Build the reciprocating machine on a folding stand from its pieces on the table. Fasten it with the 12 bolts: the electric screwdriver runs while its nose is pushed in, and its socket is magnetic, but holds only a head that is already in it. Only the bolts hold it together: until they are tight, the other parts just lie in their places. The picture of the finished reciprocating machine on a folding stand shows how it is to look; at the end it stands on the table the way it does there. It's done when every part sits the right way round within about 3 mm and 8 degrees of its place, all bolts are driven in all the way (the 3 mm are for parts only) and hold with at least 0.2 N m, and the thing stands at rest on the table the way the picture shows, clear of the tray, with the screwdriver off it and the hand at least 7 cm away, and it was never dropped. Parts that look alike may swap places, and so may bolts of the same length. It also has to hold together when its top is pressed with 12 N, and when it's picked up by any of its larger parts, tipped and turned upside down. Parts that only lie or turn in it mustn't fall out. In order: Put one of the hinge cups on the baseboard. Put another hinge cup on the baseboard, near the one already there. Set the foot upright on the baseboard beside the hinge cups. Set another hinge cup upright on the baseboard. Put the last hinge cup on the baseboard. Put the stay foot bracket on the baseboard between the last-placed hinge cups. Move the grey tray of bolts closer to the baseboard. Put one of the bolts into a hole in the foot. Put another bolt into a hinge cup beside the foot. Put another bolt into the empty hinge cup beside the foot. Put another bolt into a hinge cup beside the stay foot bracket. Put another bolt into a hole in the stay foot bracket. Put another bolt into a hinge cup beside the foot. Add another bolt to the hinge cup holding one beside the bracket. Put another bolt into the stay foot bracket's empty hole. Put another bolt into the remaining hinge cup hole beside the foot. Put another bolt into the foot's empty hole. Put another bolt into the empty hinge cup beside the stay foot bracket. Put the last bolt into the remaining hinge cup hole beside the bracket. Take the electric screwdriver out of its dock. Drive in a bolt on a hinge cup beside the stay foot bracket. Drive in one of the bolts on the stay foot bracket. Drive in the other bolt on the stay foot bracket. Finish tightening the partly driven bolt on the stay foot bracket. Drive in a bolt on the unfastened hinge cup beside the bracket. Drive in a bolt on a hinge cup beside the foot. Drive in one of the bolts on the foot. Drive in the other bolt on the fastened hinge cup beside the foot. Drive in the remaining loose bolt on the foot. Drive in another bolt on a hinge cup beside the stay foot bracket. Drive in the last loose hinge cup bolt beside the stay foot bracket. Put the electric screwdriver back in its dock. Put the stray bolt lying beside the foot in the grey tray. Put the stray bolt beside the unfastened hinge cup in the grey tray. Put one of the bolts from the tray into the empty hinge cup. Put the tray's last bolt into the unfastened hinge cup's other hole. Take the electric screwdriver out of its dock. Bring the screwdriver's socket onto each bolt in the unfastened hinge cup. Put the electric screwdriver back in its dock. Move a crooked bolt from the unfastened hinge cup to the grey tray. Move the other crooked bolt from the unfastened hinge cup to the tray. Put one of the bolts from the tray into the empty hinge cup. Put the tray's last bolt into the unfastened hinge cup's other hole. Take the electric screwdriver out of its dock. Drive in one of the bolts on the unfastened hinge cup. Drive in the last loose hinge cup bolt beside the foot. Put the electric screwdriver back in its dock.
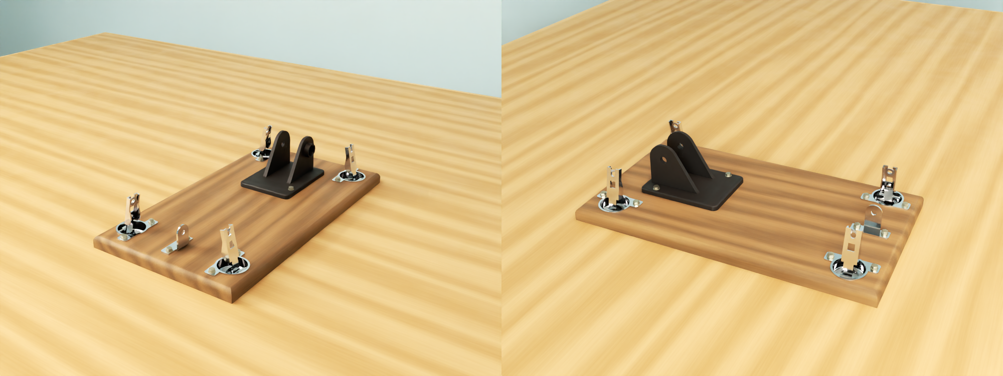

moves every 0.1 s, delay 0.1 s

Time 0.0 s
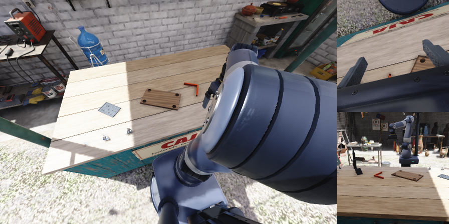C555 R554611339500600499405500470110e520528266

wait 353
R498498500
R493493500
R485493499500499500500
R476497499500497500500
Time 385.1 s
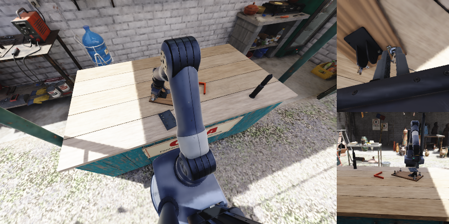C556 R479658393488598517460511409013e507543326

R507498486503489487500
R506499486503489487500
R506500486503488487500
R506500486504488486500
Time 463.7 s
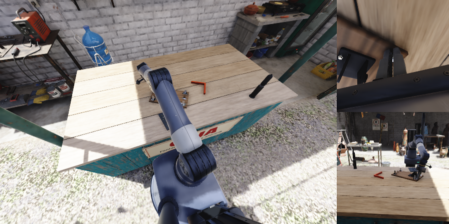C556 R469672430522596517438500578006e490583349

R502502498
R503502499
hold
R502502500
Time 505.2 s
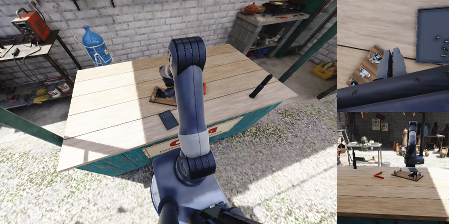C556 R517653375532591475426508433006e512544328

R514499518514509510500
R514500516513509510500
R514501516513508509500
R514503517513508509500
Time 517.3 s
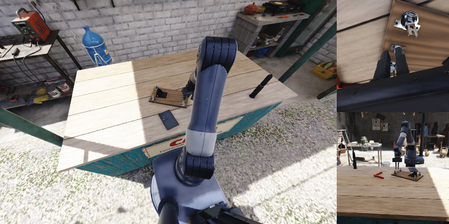C556 R535665399492596526405500469013e533544329

R488482483499489491500
R487487483499487489500
R488491485499487488523
R488493486499487488500
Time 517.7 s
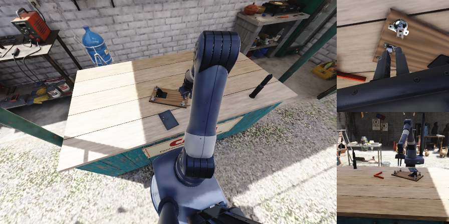C556 R530657393500597524411511455013e528538321

R488495485499486488500
R490496486500486488500
R491497487499487488500
R490497487499486488500
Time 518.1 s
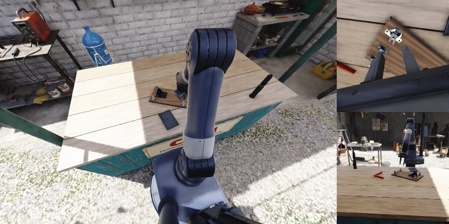C556 R525655387513596525426526438036e523535316

R490498488499486488500
R490498487499486488500
R491498487499487488500
R491499488499487488500
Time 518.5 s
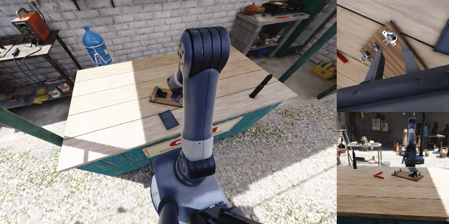C556 R521654381525593527447537424036e517534313

R491500488499487488500
R491499488499486488500
R491499487499486488500
R491500487500486488500
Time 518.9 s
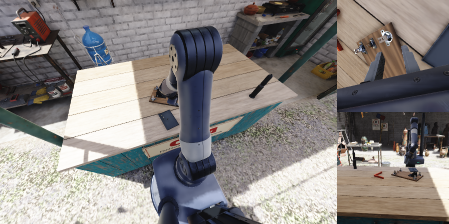C556 R517653376536588532471543415036e513533311

R491501488500486488500
R492501488499487488500
R492501488499487488500
R492501488499487488500
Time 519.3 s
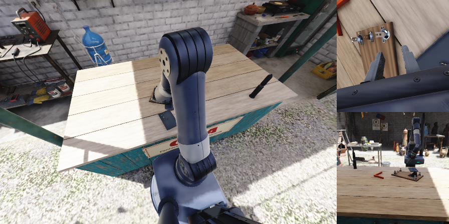C556 R513654371544580540498546411036e507533309

R492501488499486488500
R492502488499486488500
R492502488499487488500
R491502489499487488500
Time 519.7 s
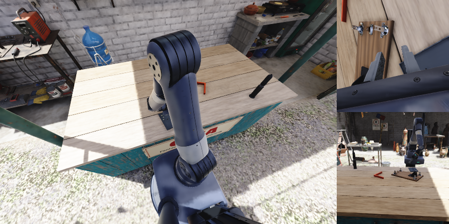C556 R509654366549572549524542413036e501535308

R491502489499486488500
R492503489499486488500
R493503489499487489500
R492503489499487489500
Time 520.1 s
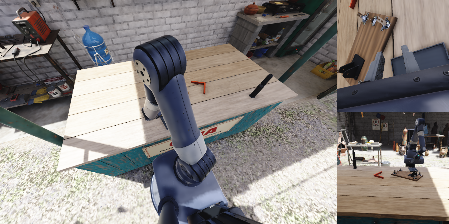C556 R505655361550564558549534420036e494537308

R492504489500487488500
R492505489500486488500
R492506489499486488500
R493506489499487488500
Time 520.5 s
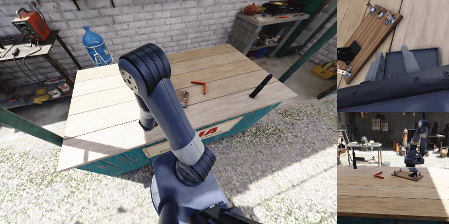C556 R501657357548555568570523432036e485541307

R492507490499487488500
R492508490499487489500
R493509491499490491500
R495512492500492493500
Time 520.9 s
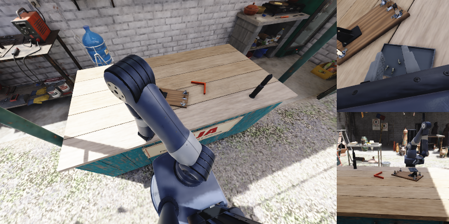C556 R497660352543548576585508448036e475547306

R496513495500494495500
R499514499499497497500
R501511501
R501505501
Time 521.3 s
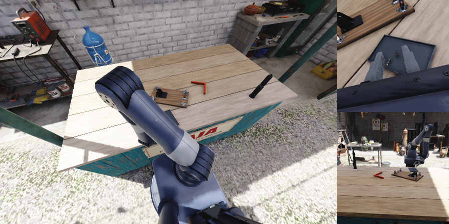C556 R495666350540545580589500455036e467555306

hold
hold
hold
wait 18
R502501501500500500476
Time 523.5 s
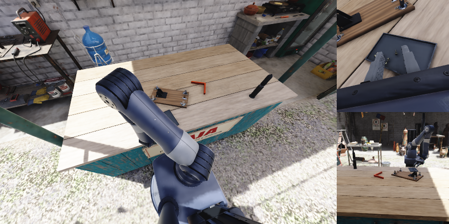C556 R495667350540545580589500455036e466556307

R504503504
R506505507
R506507508500499501500
R505507507
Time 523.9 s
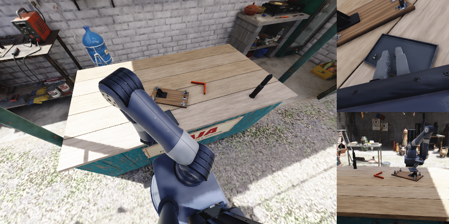C556 R497669353540545580589500455012e466557310

R504507505
R503507504
R502506502
R501506501
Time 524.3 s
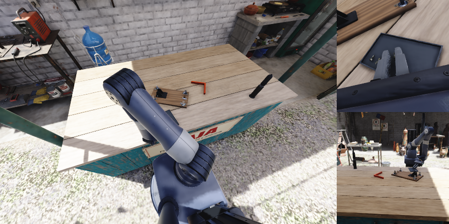C556 R498672355539546580590500456012e466561314

R501504501
R501503501
R501503500
R501502500
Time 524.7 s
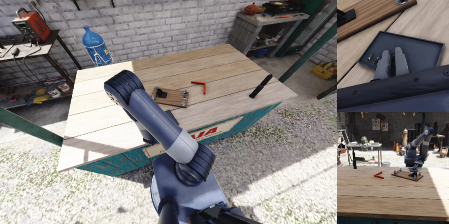C556 R498674355539546580590500456012e465563316

R501501500500500500500
R501501500500500500488
hold
hold
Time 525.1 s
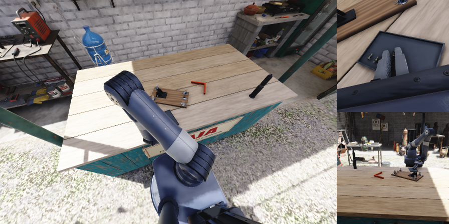C556 R498674355539545580590500456007e464564316

hold
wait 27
R500500500
R500494500500500501500
R500486501502500503500
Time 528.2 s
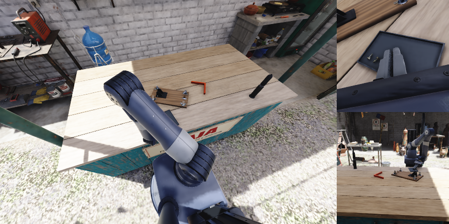C556 R498673355539545580590501456005e465563316

R499477503504501505500
R498471506505502508500
R497472507507505510500
R496477508508507512500
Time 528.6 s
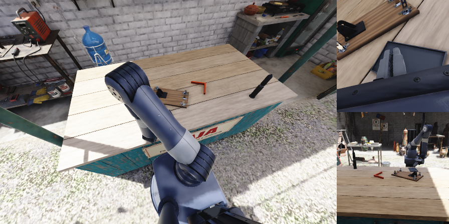C556 R497664357537544582588511454005e471555313

R494482508509509513500
R495486508508510513500
R495489507508510513500
R496490507508510513500
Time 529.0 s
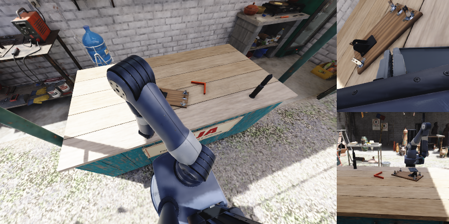C556 R495656361540541582577534446005e476548309

R496491507508510513500
R496492507507510512500
R496492506507511513500
R497493506508511513500
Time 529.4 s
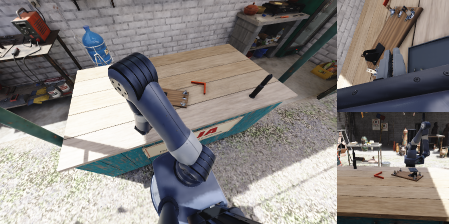C556 R493653364545540580559554440005e478546308

R497494506507510512500
R496495507507510513500
R496495507507511513500
R496495507507511513500
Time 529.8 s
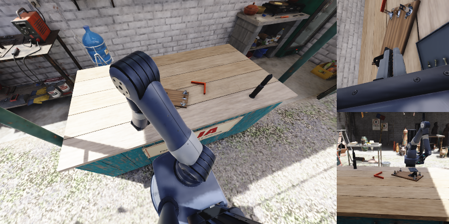C556 R491650366550540577537570439005e479545308

R496495506507511513500
R497496506507511512500
R497496506507511512500
R497496506507512512500
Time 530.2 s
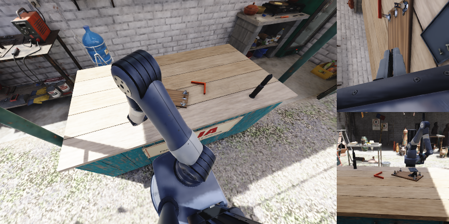C556 R489649369555542572512581443005e480545308

R496497505507512512500
R496497505507511513500
R496497506507511512500
R496497507507512512500
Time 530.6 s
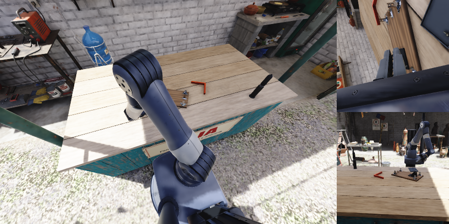C556 R487647372559545567487587453005e481544309

R497498506507512512500
R497498505507511512500
R496498506507512512500
R495498506507512512500
